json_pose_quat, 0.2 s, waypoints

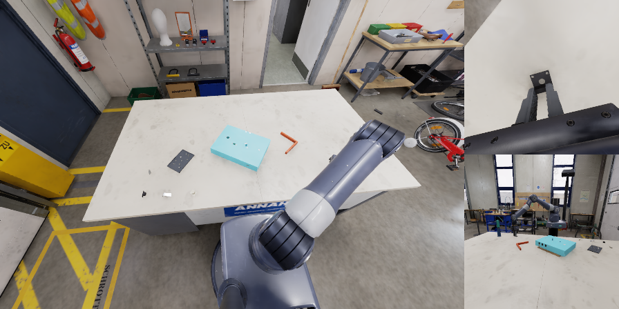R 398 -481 17, 0 0 -100, 42 91 0, 17. Base. Head -6 54. Camera 14 144 801, 58 -6 -81, -10 -99 0
{"arm": {"position": [0.398, -0.481, 0.017], "rotation": [0.001, 0.215, 0.977, 0.001], "gripper": 0.017}, "base": [0.000, 0.000, 0.000], "head": [-0.103, 0.941]}

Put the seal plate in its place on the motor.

{"arm": {"position": [0.400, -0.478, 0.029], "gripper": 0.012}}
